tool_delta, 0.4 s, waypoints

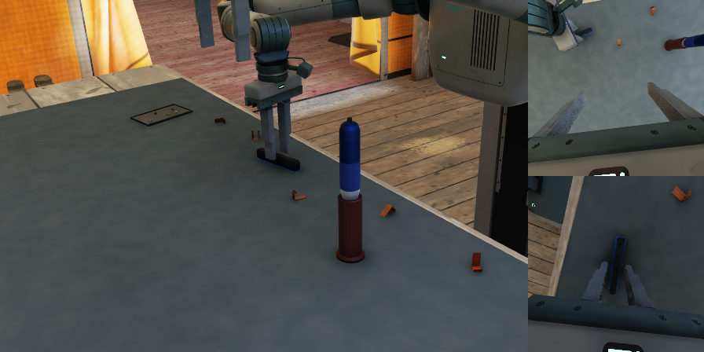R -4 539 1288, 1 100 0, -72 1 -69, 34. L -86 252 1082, 0 100 0, 50 0 -87, 128. Base. Camera 573, -3 42 91, 100 6 0

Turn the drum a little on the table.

R500500516500500500500 L500500500500500500500
